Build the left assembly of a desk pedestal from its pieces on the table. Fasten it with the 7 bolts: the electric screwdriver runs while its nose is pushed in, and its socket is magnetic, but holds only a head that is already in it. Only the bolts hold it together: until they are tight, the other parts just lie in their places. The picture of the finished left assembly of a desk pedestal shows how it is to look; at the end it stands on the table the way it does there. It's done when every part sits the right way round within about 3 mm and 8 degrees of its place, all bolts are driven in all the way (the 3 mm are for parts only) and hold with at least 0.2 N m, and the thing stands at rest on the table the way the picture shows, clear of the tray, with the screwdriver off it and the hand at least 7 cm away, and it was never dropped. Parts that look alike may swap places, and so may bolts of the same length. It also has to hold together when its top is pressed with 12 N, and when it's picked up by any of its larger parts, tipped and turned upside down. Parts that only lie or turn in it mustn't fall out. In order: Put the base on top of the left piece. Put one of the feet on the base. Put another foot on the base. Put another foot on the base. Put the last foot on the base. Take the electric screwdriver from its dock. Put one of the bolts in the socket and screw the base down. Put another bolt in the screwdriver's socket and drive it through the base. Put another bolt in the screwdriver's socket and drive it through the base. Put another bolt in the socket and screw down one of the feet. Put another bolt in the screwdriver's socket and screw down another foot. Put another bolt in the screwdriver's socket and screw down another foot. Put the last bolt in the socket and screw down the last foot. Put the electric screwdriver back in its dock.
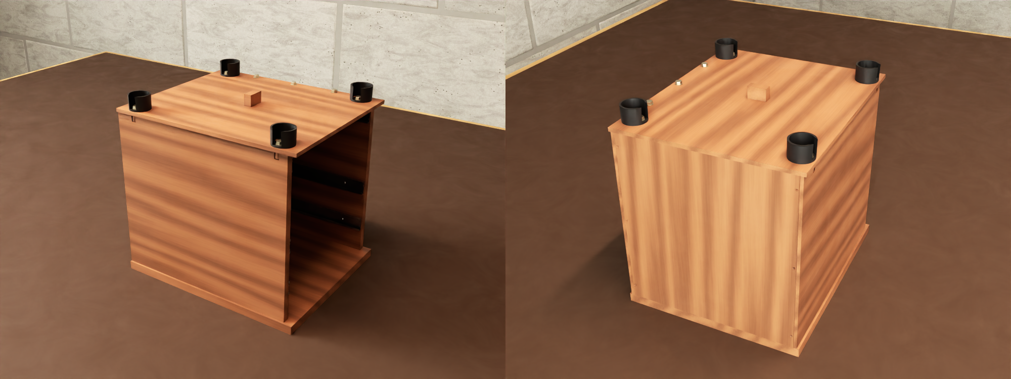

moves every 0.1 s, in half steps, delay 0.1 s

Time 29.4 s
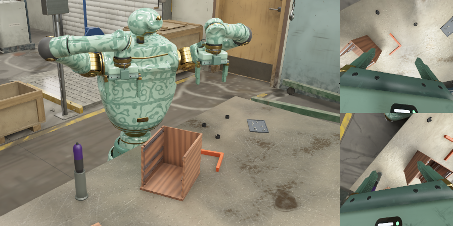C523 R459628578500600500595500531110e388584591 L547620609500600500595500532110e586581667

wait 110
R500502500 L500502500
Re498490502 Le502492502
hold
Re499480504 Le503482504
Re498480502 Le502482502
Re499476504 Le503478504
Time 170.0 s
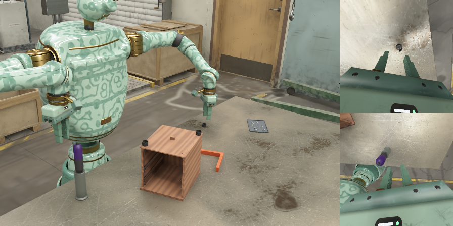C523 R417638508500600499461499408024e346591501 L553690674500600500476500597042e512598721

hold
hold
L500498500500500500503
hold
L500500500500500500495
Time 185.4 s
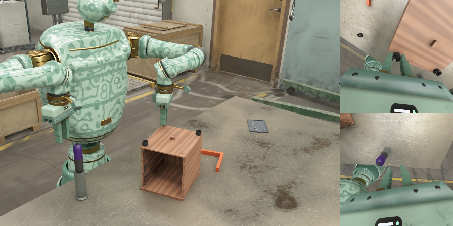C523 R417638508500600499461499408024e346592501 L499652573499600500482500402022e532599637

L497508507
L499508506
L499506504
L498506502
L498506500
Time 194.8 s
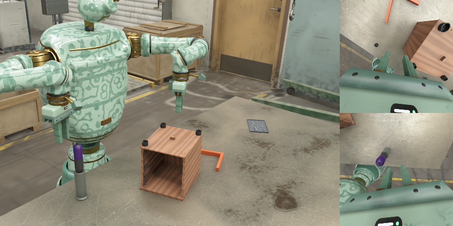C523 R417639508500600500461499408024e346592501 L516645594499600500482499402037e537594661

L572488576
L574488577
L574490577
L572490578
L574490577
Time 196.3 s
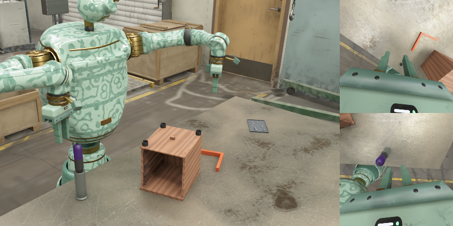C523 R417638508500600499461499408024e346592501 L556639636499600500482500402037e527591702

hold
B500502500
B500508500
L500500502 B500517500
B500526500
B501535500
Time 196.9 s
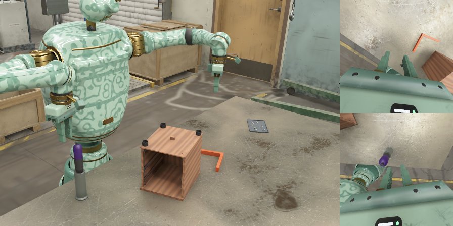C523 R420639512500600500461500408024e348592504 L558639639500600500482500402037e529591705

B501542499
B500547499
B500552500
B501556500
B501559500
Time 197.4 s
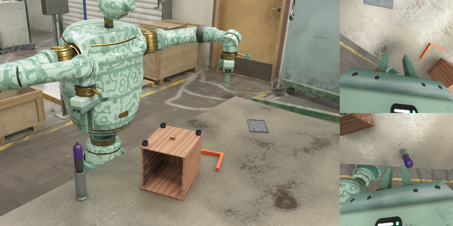C523 R436639530500600500461499408024e363592521 L574639658500600500482500402037e544591722

B500558500
B500556499
B501553499
B501548500
B500543500
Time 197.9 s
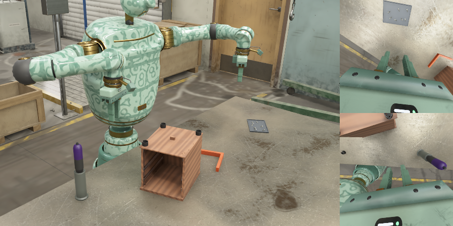C523 R455638553500600499461499408024e382592544 L593639680500600500482500402037e563591744

B500536500
B500528500
B500518500
B500509500
hold
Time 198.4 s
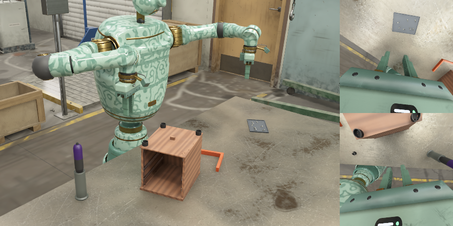C523 R465638565499600499461499408024e393592557 L603639692499600500482499402037e574591758

hold
hold
hold
hold
hold
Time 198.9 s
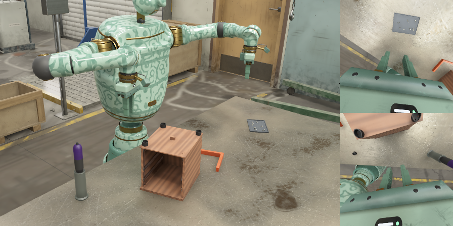C523 R465638565499600499461499408024e394592558 L603639692499600500482500402037e575591758

hold
hold
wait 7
R503502504500498500500
R508508509500496500505
R520520521500490500500
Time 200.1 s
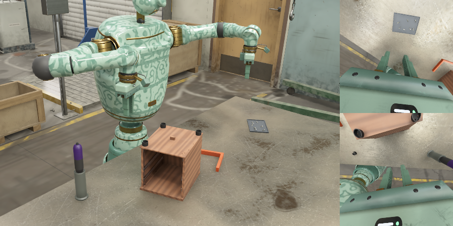C523 R465639565500600499461499408024e394592557 L603639692500600500482500402037e575591758

R533530532500482500504
R546544546500476500500
R556554556500472500500
R560560566500468498500
R558562570502466498505
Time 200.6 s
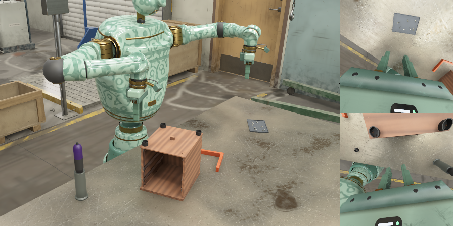C523 R475648574499600499478499403028e407594552 L603639692500600500482500402037e575591758

R553564573502466498500
R549564576500468498500
R545562577500468498500
R540560578502468498504e598534510
R534562579502468498500
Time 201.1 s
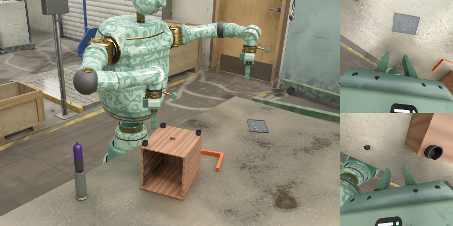C523 R489665594499600499508499400033e433602549 L603639691500600500482500402037e575591758

R527562578500468498500
R525564577500470498500
R520566573502472500503
R514562562502476500500
R511552547500480498500
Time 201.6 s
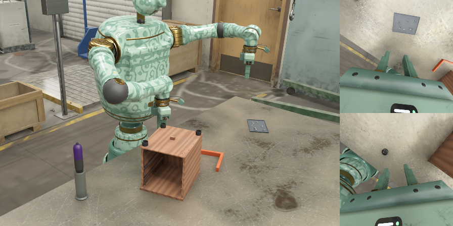C523 R496682614500600499535499406040e456614556 L603639692500600500482500402037e575591758

R505536527500488498500
R502522512
R501512504
hold
hold
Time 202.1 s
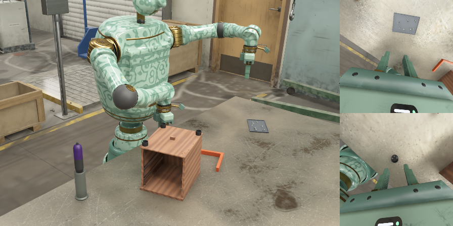C523 R498691621500600499544499410040e462620561 L603639692500600500482500402037e575591758

hold
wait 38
R500504502500498500500
R505510503
R509518506500496500500
R512528510500494500500
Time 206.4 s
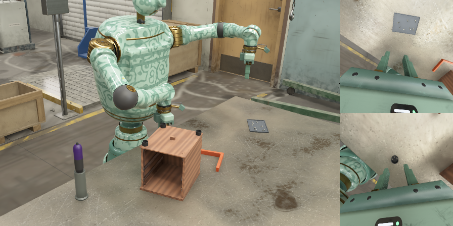C523 R498693621500600499545499410040e463621561 L603639692500600500482500402037e575591758

R512534510
R511532506500498500500
R507524505
R503516504500498498500
R500508502
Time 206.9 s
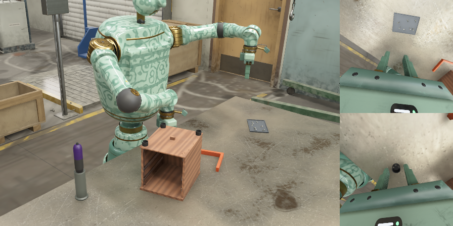C523 R501700623500600499547499412040e465625564 L603639692500600500482500402037e575591758

hold
R500500500
R500500500500500500460
hold
hold
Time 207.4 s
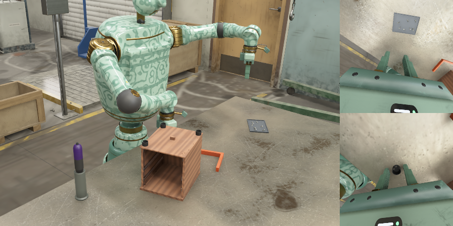C523 R502702623501600499548499412023e465626565 L603639692500600500482500402037e575591758

hold
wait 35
R498498500
R498492500
R500484500
R502474498500504500500
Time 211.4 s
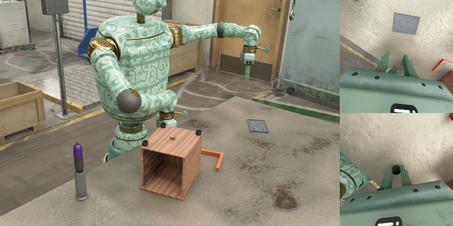C523 R501701623501600499548499412022e465625564 L603639692500600500482500402037e575591758

R502464491500512500500
R503454483500524500500
R505448473500538500500
R505446464500552502500
R504448456500562502500
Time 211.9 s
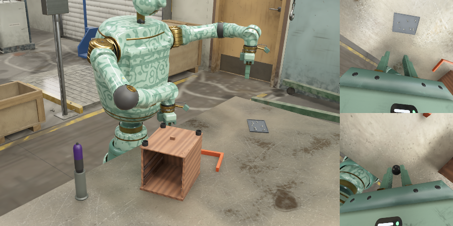C523 R502689619501600499528499404021e463620561 L603639692499600500482500402037e575591758

R505448454500568500500
R507448454500568500500
R507448452500568500500
R509448449500568500500
R507448450498566500500
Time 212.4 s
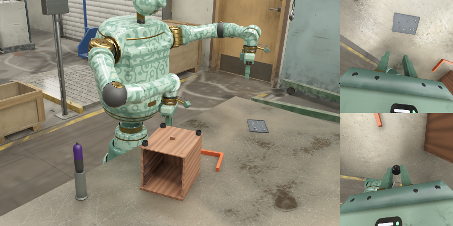C523 R504675606501600500466500406021e454616556 L603639692499600500482500402037e575591758

R507446450498566500500
R507446450500568500500
R507448450500568502500
R507446450500566502500
R507444452500566500500
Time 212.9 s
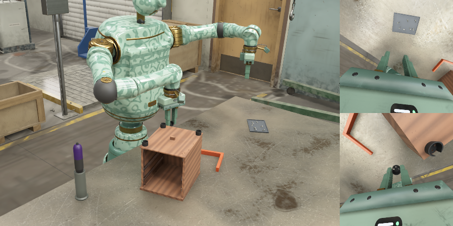C523 R506661593500600500417500444021e447611552 L603639692500600500482500402037e575591758

R507444452498568500500
R505448452498568500500
R505450450500568500500
R504454448500568500500
R505462444500566500500
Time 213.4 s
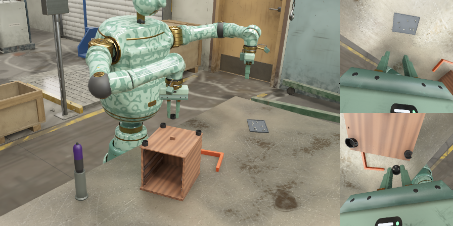C523 R508647580500600500400500503021e443605551 L603639692500600500482500402037e575591758

R509472439498566500500
R510482435498568500500
R509492433500568500500
R509498429500568500500
R508500427500568500500
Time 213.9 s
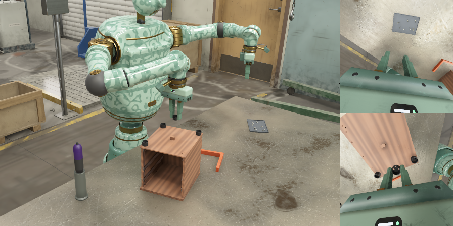C523 R510642563500600501421500562022e441603550 L603639692500600500482500402037e575591758

R508500427498566500500
R508498427498566500500e504492501
R508496427498568500500
R507496429498568498500e510486500
R509500429498568498500
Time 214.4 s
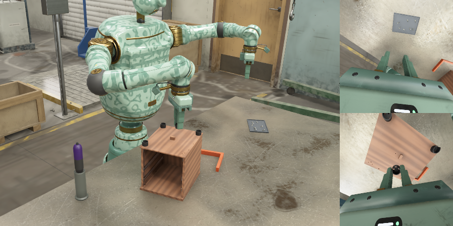C523 R512642544500600501472499596021e442602550 L603639692500600500482500402037e575591758

R509502429498566500500
R508508437498564500500e521492504
R507516452498556500500
R504524469498544498500
R500528482500530498500
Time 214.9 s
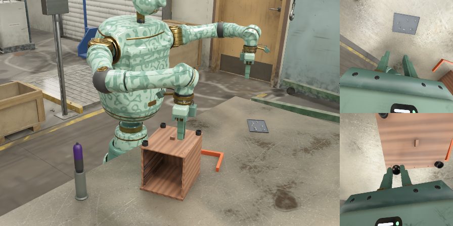C523 R514644528500600501529500596021e447601551 L603639692500600500482500402037e575591758

R500522492500516500500
R500514500
hold
hold
R500500500500500498500
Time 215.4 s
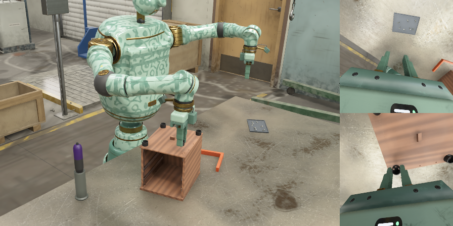C523 R515649526500600500539500592021e448604552 L603639692499600500482500402037e575591758

hold
hold
hold
R498498500
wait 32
R500500500
R502502498
R503504495
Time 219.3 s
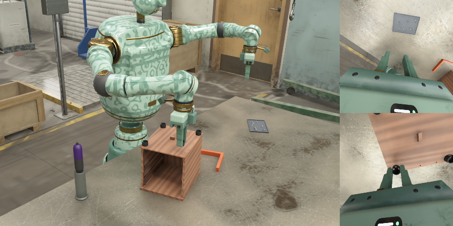C523 R515649526500600500539500592021e447604552 L603639692500600500482500402037e575591758

R503506495
R503508493
R503508493
R505508493
R505508493
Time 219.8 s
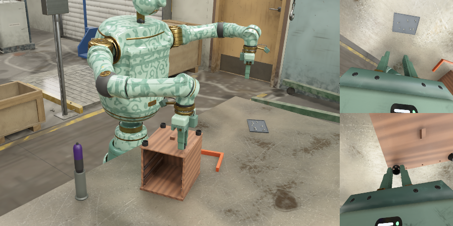C523 R516651524500600501539499592021e449605552 L603639691500600500482500402037e575591758

R505508493500498500500
R503506493
R503506493
R501506496
R500506498
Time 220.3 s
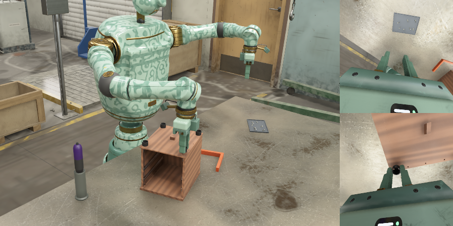C523 R517653522500600501538499593021e451605553 L603639692500600500482500402037e575591758

R500506500
R500506500
R500504500
R498502500
R498500502
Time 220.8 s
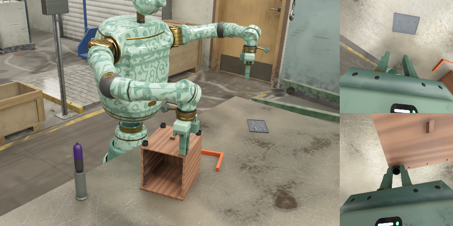C523 R517655522500600501538499593021e452606553 L603639691500600500482500402037e575591758

R498500502
hold
R498500500
R498500500
R498502500
R500504500
R500504500
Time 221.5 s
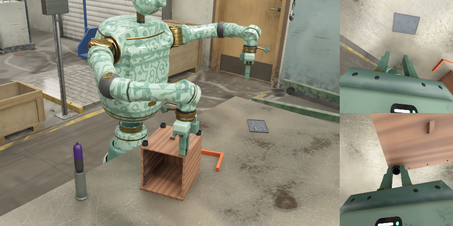C523 R517655522500600501538499593022e451607553 L603639692500600500482500402037e575591758

R500504500
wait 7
R500506500500500500514
R500502500
R500500500
hold
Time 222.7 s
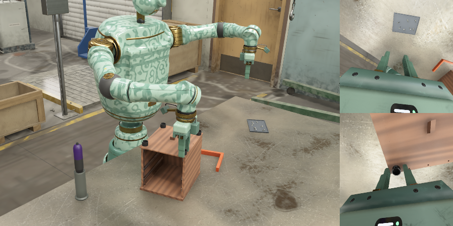C523 R517656522500600501538499593035e452607553 L603639691499600500482500402037e575591758

hold
hold
R500498500
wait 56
R500496500
R498490500
